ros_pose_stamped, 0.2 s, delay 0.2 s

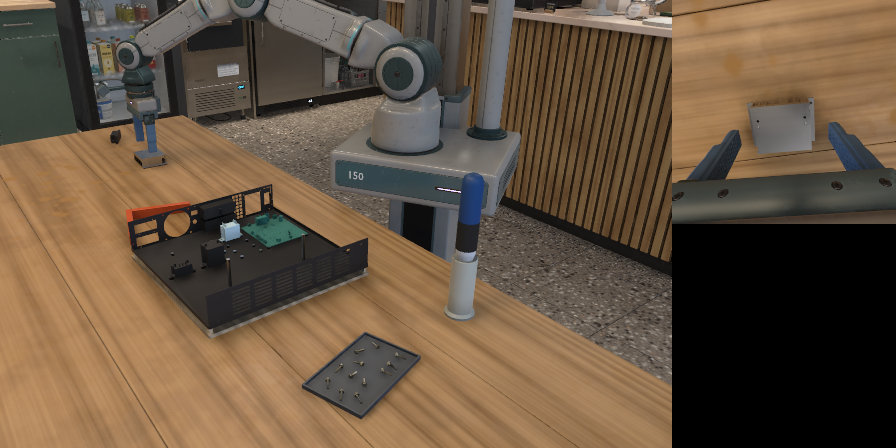R 84 -686 815, 0 -1 -100, -56 -83 1, 95. Base. Camera 1267 364 1304, -83 -36 -43, -40 92 0
pose: {position: {x: 0.0842, y: -0.6859, z: 0.8148}, orientation: {x: 0.957, y: -0.290, z: 0.003, w: 0.004}}
gripper: {position: 0.0950}
base: {forward: 0.0000, left: 0.0000, turn_left: 0.000}

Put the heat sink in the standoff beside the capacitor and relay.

pose: {position: {x: 0.0851, y: -0.6854, z: 0.8106}, orientation: {x: 0.957, y: -0.289, z: 0.002, w: 0.009}}
